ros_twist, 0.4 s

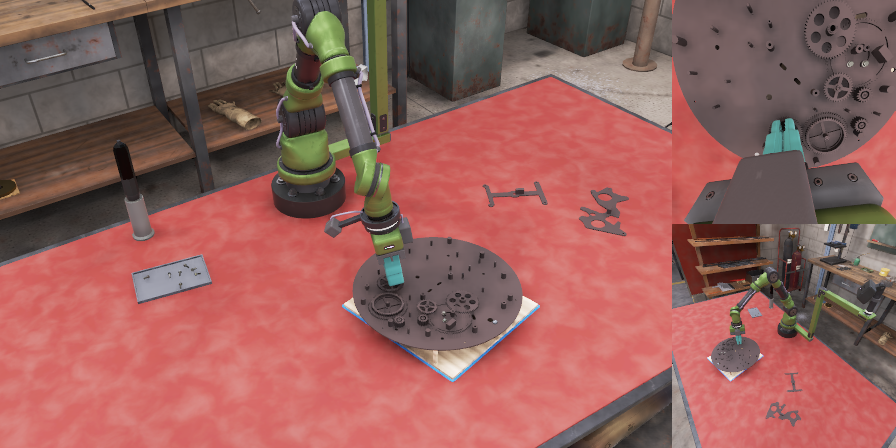R 403 -32 63, 7 15 -99, 92 -38 1, 6. Camera 1238 -579 917, -72 37 -59, 50 87 -6

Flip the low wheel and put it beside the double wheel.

twist: {linear: {x: -0.002, y: 0.000, z: -0.003}, angular: {x: 0.00, y: -0.01, z: 0.22}}
gripper: {position: 0.000}
